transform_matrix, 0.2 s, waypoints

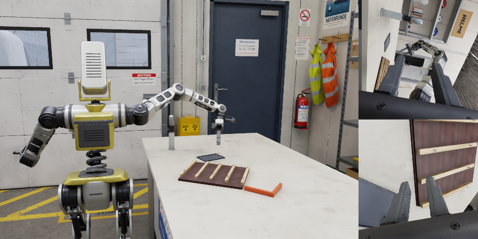R 83 -671 882, -53 22 -82, -77 28 58, 24. L 399 73 971, 0 -100 0, 0 0 100, 40. Base. Camera -1454 -124 1301, 96 -20 -17, -20 -98 0
right matrix: -0.354 -0.768 -0.534 0.083 -0.935 0.281 0.216 -0.671 -0.016 0.576 -0.817 0.882; gripper: 0.024
left matrix: 1.000 0.001 -0.003 0.399 -0.003 0.000 -1.000 0.073 -0.001 1.000 0.000 0.971; gripper: 0.040
base: 0.000 0.000 0.000

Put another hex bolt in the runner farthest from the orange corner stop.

right matrix: -0.486 -0.649 -0.585 0.114 -0.845 0.521 0.124 -0.677 0.225 0.554 -0.801 0.879; gripper: 0.028
left matrix: 1.000 -0.002 -0.001 0.399 -0.001 0.000 -1.000 0.073 0.002 1.000 0.000 0.971
base: 0.001 0.000 -0.001
